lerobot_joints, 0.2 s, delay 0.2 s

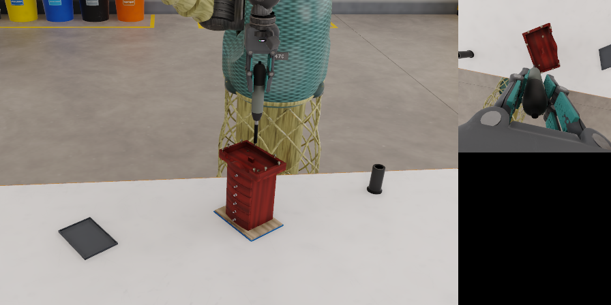R joints 123 39 72 117 -66 -82 67, 608 -71 393, 1 0 -100, 10 -100 0, 30. Torso joints 664. Base. Camera 1823 -93 854, -87 -4 -49, -6 100 3
{"j1.pos": 123.1, "j2.pos": 38.5, "j3.pos": 72.0, "j4.pos": 117.4, "j5.pos": -66.0, "j6.pos": -81.8, "j7.pos": 67.5, "grip.pos": 27, "t1.pos": 664.0, "forward.pos": 0.0, "left.pos": 0.0, "turn_left.pos": 0.0}

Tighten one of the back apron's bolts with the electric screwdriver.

{"j1.pos": 123.2, "j2.pos": 38.6, "j3.pos": 72.0, "j4.pos": 117.6, "j5.pos": -66.1, "j6.pos": -81.7, "j7.pos": 67.6, "grip.pos": 0, "t1.pos": 663.9, "forward.pos": -0.1, "left.pos": 0.0, "turn_left.pos": 0.0}
